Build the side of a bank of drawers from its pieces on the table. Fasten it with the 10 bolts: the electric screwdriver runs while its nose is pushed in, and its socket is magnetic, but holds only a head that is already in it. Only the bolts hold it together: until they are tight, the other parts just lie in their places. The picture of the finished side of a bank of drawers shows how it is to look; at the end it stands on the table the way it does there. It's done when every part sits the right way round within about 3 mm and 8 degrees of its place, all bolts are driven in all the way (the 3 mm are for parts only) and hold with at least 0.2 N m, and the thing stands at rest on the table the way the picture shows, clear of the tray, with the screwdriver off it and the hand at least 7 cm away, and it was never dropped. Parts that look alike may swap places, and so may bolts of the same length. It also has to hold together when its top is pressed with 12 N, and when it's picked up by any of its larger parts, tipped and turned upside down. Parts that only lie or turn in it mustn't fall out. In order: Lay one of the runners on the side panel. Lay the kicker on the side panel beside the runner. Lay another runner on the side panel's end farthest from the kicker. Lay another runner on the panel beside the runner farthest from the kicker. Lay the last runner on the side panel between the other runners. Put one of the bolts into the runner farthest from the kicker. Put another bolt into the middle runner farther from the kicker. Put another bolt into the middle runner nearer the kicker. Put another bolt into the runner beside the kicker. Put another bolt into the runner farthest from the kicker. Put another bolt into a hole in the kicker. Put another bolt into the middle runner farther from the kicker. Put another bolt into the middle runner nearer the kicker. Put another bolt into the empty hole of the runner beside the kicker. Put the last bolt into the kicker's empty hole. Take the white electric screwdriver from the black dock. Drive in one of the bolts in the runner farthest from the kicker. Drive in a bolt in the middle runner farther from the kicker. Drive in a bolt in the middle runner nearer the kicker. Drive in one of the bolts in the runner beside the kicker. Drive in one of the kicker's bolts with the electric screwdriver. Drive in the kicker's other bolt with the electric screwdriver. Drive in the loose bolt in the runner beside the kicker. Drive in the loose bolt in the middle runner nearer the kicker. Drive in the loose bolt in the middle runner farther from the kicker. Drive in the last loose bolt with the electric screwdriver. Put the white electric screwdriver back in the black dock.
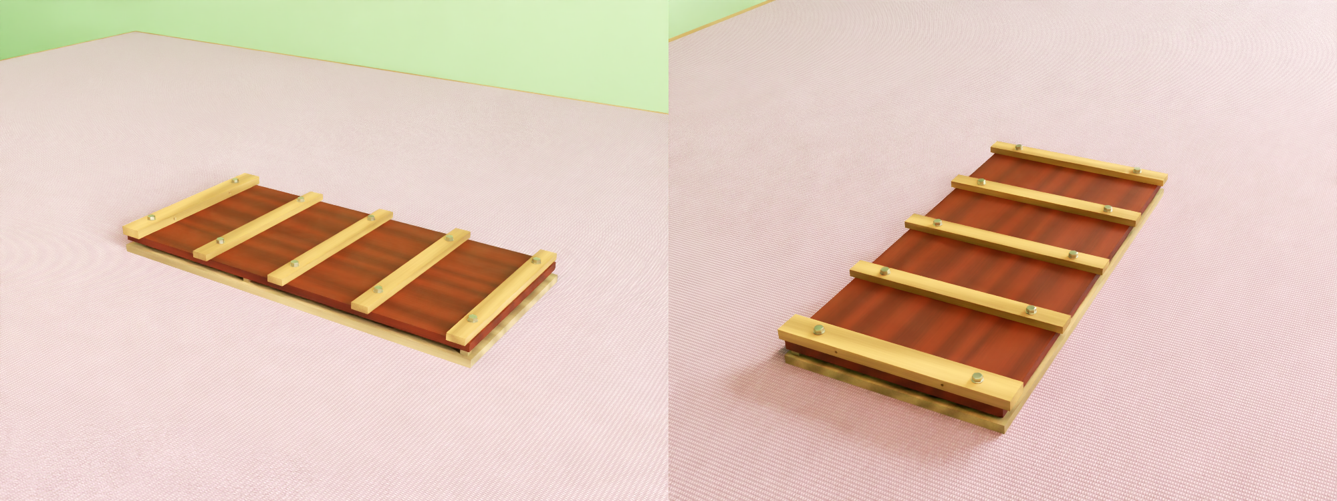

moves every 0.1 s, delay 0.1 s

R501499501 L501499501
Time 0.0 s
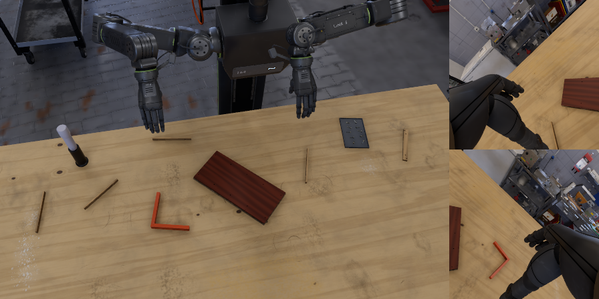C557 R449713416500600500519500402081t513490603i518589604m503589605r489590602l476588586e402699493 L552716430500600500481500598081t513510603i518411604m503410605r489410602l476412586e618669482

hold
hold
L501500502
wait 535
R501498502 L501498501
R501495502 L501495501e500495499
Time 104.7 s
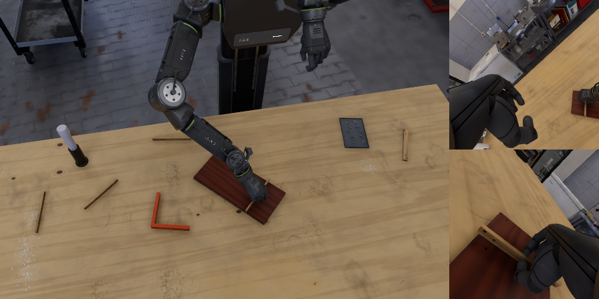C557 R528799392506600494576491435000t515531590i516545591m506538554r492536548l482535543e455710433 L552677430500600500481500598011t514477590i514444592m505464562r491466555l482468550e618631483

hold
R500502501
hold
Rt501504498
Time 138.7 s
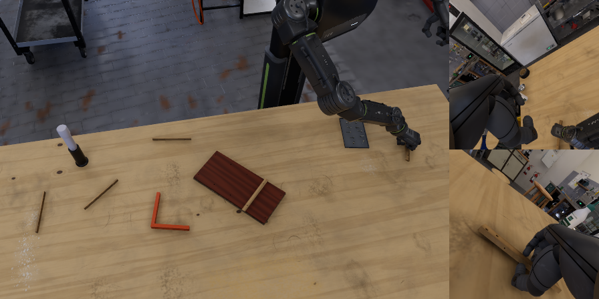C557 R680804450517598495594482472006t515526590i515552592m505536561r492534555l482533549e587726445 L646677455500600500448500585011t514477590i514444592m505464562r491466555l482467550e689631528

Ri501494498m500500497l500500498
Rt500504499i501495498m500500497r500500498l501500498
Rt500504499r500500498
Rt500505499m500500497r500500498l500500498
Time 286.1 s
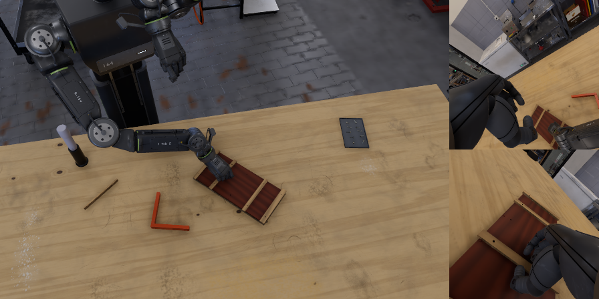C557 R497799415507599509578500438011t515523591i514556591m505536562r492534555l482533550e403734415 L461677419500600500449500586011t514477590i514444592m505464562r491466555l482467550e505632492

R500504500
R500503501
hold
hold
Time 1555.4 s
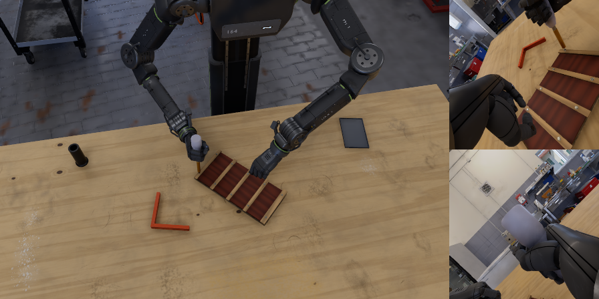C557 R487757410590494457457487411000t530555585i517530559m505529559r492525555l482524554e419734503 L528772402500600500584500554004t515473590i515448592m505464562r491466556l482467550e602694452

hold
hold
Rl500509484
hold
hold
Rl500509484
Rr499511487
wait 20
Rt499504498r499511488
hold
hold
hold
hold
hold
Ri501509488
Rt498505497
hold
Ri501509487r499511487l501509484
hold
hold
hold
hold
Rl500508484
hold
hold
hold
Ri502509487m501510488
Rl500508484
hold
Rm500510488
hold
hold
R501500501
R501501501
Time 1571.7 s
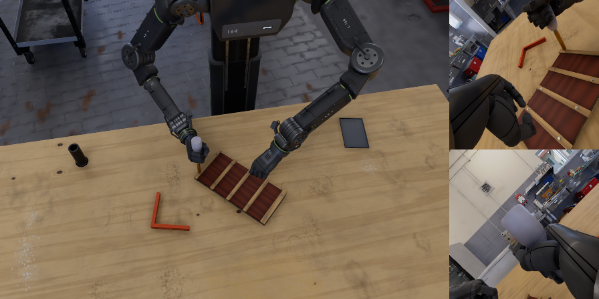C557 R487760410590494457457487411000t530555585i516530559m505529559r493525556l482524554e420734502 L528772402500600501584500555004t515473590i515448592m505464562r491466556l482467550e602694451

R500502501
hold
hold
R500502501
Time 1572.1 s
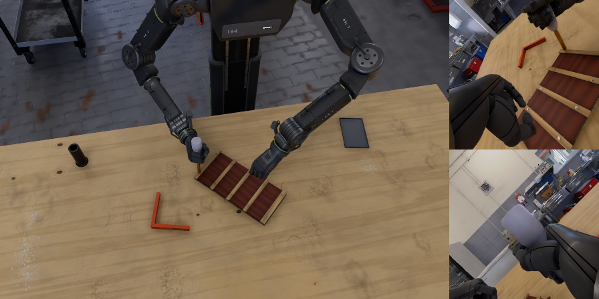C557 R487760410590495457457488411000t530555585i516530559m505529559r493525556l482524554e420734502 L528772402500600501584500555004t515473590i515448592m505464562r491466556l482467550e602694451

hold
R500502501
hold
R500502502
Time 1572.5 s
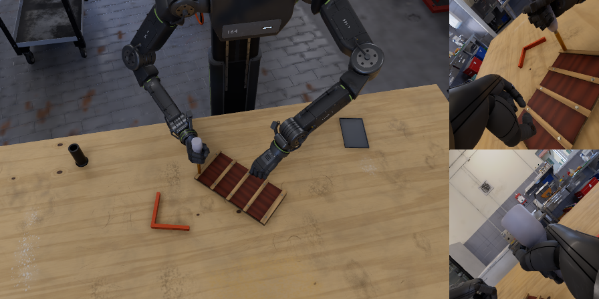C557 R487760410590495457457488411000t530555585i516530559m505529559r493525556l482524554e420734502 L528772402500600501584500555004t515473590i515448592m505464562r491466556l482467550e602694451

hold
hold
Rr499511486
R499502501
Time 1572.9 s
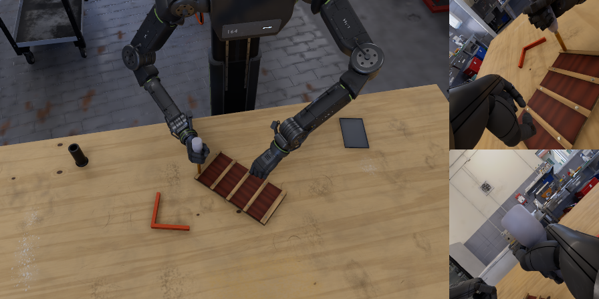C557 R487760410590495457457487411000t530555585i516530559m505529559r493525556l482524554e420734502 L528772402500600501584500555004t515473590i515448592m505464562r491466556l482467550e602694451

R499503501
hold
hold
hold
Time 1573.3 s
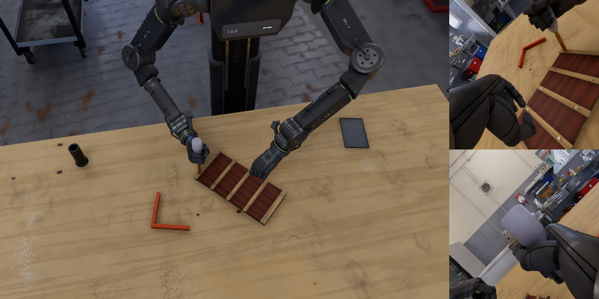C557 R487761410590495457457487411000t530555585i516530559m505529559r493525555l482524554e420734502 L528772402500600501584500555004t515473590i515448592m505464562r491466556l482467550e602694451

hold
R500503502r499511487
hold
hold
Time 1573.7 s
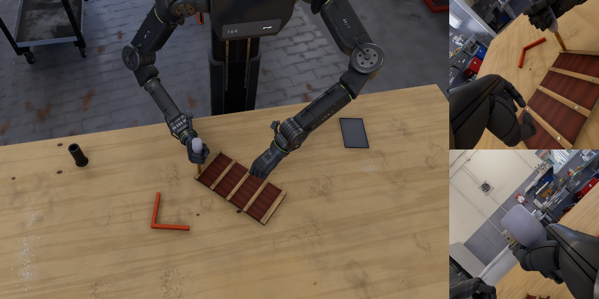C557 R487761410590495457457487411000t530555585i516530559m505529559r493525556l482524554e420735502 L528772402500600501584500555004t515473590i515448592m505464562r491466556l482467550e602694451

Rt499505497
R499502501
R499503501
hold
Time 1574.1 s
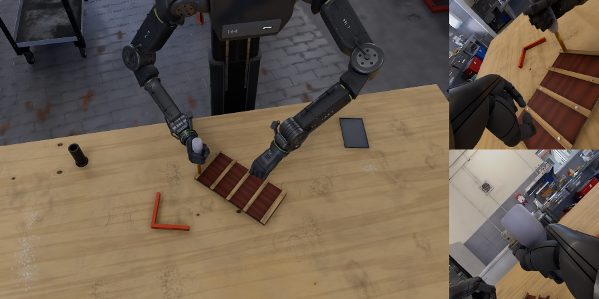C557 R487761410590495457457487411000t530555585i516530559m505529559r493525556l482524554e420735502 L528772402500600501584500555004t515473590i515448592m505464562r491466556l482467550e602694451

Rr498511487
hold
hold
hold
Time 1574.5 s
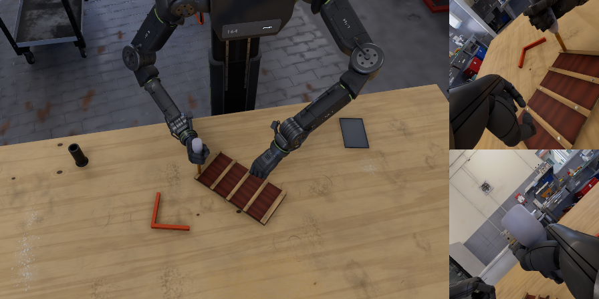C557 R487761410590495457457487411000t530555585i516530559m505529559r492525556l482524554e420735501 L528772402500600501584500555004t515473590i515448592m505464562r491466556l482467550e602694451

R500503502i502508487
Rt498504498
hold
Rr499511487
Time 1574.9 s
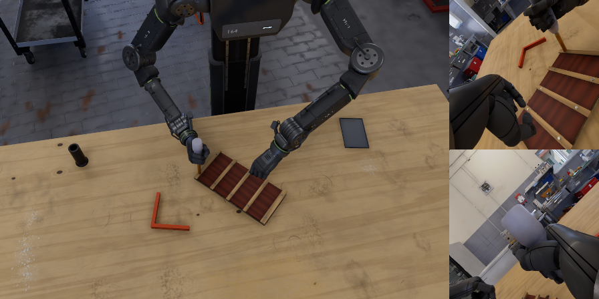C557 R487762410590495457457487411000t530555585i517530559m505529559r492525556l482524554e420735501 L528772402500600501584500555004t515473590i515448592m505464562r491466556l482467550e602694451

R499502501
hold
R499503501
hold
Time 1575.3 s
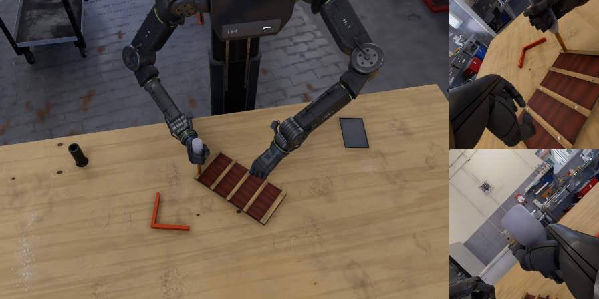C557 R487762410590495457457487411000t530555586i517530559m505529559r493525556l482524554e420735501 L528772402500600501584500555004t515473590i515448592m505464562r491466556l482467550e602694451

hold
hold
hold
hold
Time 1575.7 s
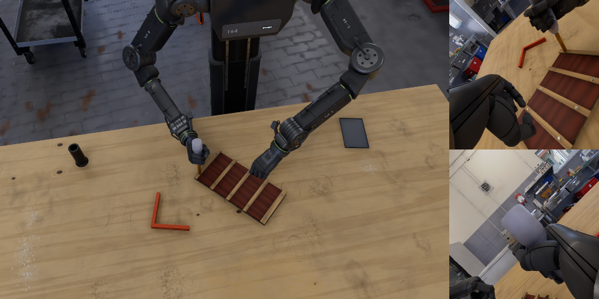C557 R487762410590495457457487411000t530555586i517530559m505529559r493525556l482524554e420735501 L529772402500600501584500555004t515473590i515448592m505464562r491466556l482467550e602694451

R500503502
hold
hold
hold
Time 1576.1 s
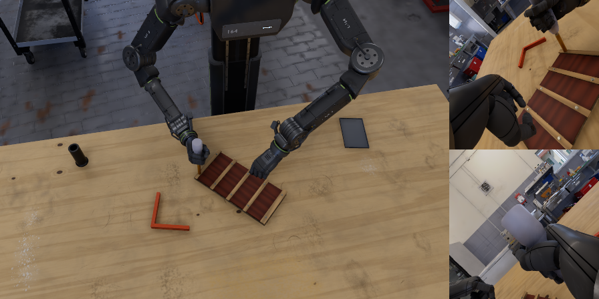C557 R487762410590495457457487411000t530555586i517530559m505529559r493525556l482524554e421735501 L528772402500600501584500555004t515473590i515448592m505464562r491466556l482467550e602694451

Ri501509487
hold
hold
R499503501
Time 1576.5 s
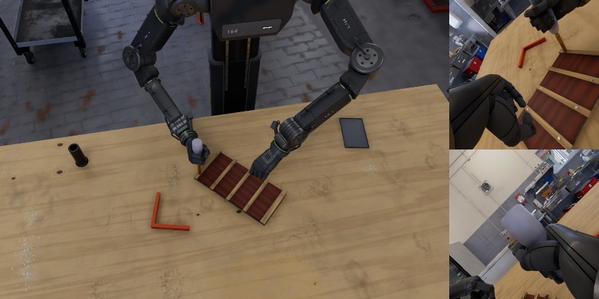C557 R487762410590495457457487411000t530555586i517530559m505529559r493525556l482524554e421735501 L528772402500600501584500555004t515473590i515448592m505464562r491466556l482467550e602694451

hold
hold
hold
hold
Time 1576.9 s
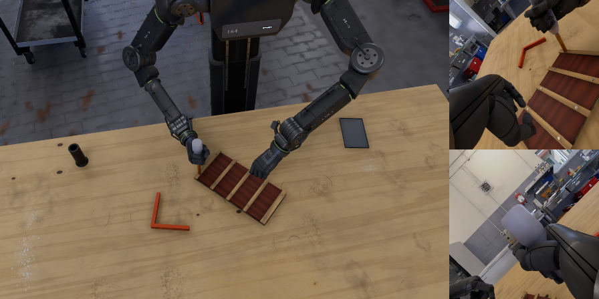C557 R487762410590495457457487411000t530555586i517530559m505529559r493525555l482524554e420735501 L529772402500600501584500555004t515473590i515448592m505464562r491466556l482467550e602694451

hold
Rr499511488e505503502
hold
hold
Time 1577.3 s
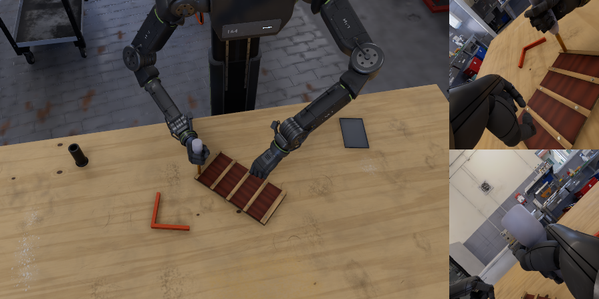C557 R487762410590495457457487411000t530555586i517530559m505529559r493525556l482524554e421735501 L528772402500600501584500555004t515473590i515448592m505464562r491466556l482467550e602694451

hold
R499502502l500509485
R499501502
R498499502500500498500r498511487
R495498501500500496500
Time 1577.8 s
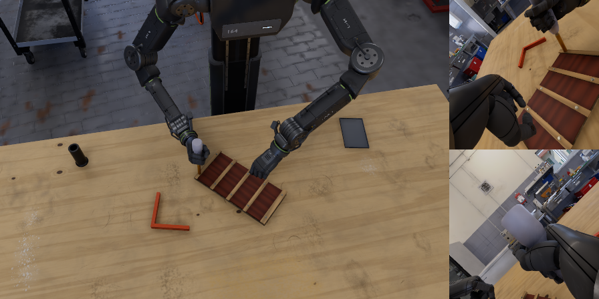C557 R487762410590495457457487411000t530555586i517530559m505529559r493526556l482525554e421735502 L528772402500600501584500555004t515473590i515448592m505464562r491466556l482467550e602694451

R490497500501500493500
R485497498502500489500
R480497497503500484500
R475498496503500481500
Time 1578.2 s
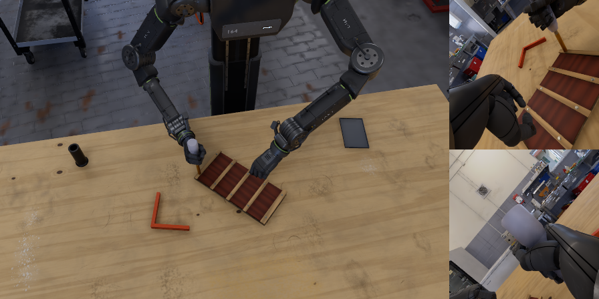C557 R484760409589487457456493411000t530555586i516530559m505529559r492525556l482525554e420734502 L528772402500600501584500555004t515473590i515448592m505464562r491466556l482467550e602694451

R473500496503500479500
R473501496504500480500
R477501497503500482500r499511487
R481499498502500486500
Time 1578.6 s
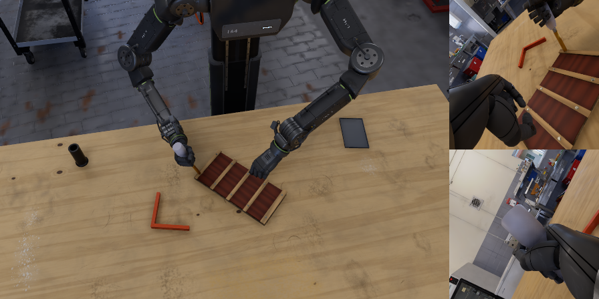C557 R474760407584468456456508411000t530555586i516530559m505529559r492525556l482525554e417732498 L528772402500600501584500555004t515473590i515448592m505464562r491466556l482467550e602694451

R486496499501500491500
R490491500l499508484
R493489500
R495488500
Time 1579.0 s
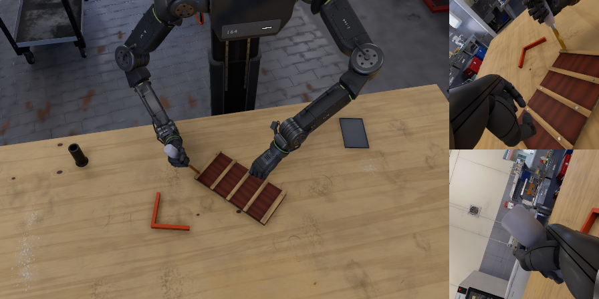C557 R469758406580460455457514411000t530555586i516530559m505529559r492525556l482524554e416731497 L528772401500600501584500555004t515473590i515448592m505464562r491466556l482467550e602694451

R497491500
hold
R500497501500500500500
R500498501
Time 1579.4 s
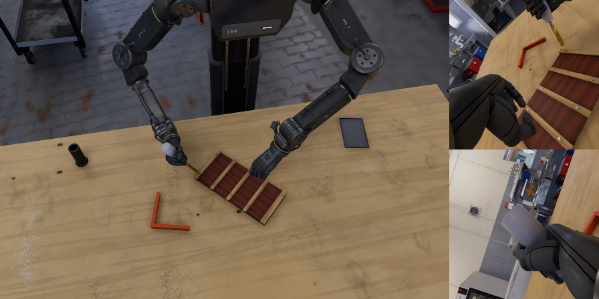C557 R467756406580460455457514411000t530555586i516530559m505529559r492525556l482524554e414729498 L528772402500600501584500555004t515473590i515448592m505464562r491466556l482467550e602694451

Rl500509484
R501499501
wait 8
Rt499504497l500509484
hold
hold
hold
Ri502508487r500511487
Rt499503498
hold
Rr499511487
hold
hold
hold
hold
Rr498511487
hold
hold
hold
Rt498504498
hold
hold
hold
hold
hold
Ri501509487
hold
Rt498505498
hold
Rr499511486
hold
hold
hold
hold
hold
Rt498505496r499511487
hold
hold
hold
hold
hold
Rt499504498
hold
Rl500508483
hold
hold
hold
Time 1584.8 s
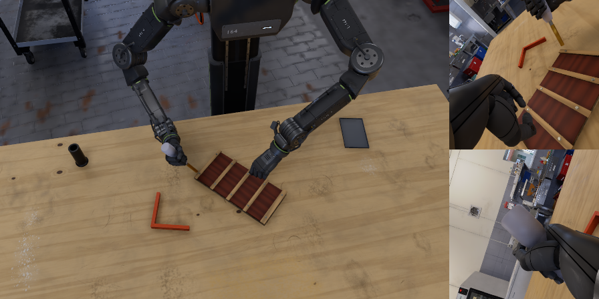C557 R467756406580459455457515411000t530555585i517530559m505529559r493525556l482524554e414729498 L528772402500600501584500555004t515473590i515448592m505464562r491466556l482467550e602694451

hold
hold
hold
hold
hold
hold
hold
Rl500509484
hold
hold
hold
hold
Rt498504498
hold
hold
hold
hold
hold
Ri502508486
hold
hold
hold
hold
hold
hold
hold
Rr499511488
Rt499504497
hold
hold
hold
hold
Ri501509487
hold
hold
hold
Rr499511487
Rt498504498
hold
hold
hold
hold
hold
Rl500509485
hold
hold
hold
hold
hold
Ri502509487
hold
Rr498511487
hold
hold
Rt498505497l499508484
Rr499511487
hold
hold
hold
hold
hold
Rl500509484
hold
Rt499505497
hold
Rr499511487l500509484
hold
hold
hold
hold
Ri501509487
hold
hold
Rm499509487
hold
hold
hold
hold
Rt498504498
Rm500510488
hold
hold
hold
hold
hold
hold
hold
Ri502509487m500510488
hold
Rt498505497
hold
hold
hold
hold
hold
Rm501510488
hold
hold
hold
hold
Rm499510488
hold
hold
hold
Rr499511486
hold
hold
hold
hold
hold
Rr499511487
hold
hold
Rt499505496
hold
hold
Ri501509487
Rt498504498
hold
Rm500510488
hold
hold
hold
hold
hold
hold
hold
hold
Rt499503498
hold
hold
Ri502509487
hold
hold
hold
hold
Rt498504498
hold
hold
hold
hold
hold
hold
hold
Rr499511488
Ri501509487
hold
hold
hold
Rt499505497
hold
hold
Rl500508484
hold
hold
hold
Rr498511487
hold
hold
Rr499511487
hold
hold
Ri502509487
hold
Rt498504498
hold
hold
hold
hold
hold
hold
hold
Rr499511487
hold
Rt498505497
hold
hold
hold
hold
hold
hold
Ri501509487
hold
hold
hold
hold
hold
hold
hold
hold
hold
hold
hold
hold
Ri502509487
hold
hold
hold
hold
Rr499511486
hold
hold
Rt499504497
hold
hold
Rr499511487
hold
hold
hold
hold
hold
hold
hold
hold
hold
hold
hold
hold
Ri501509487
hold
hold
Rt498504498
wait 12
Ri502509487
hold
hold
hold
hold
Rt499505497
hold
hold
Rr499511488
hold
hold
hold
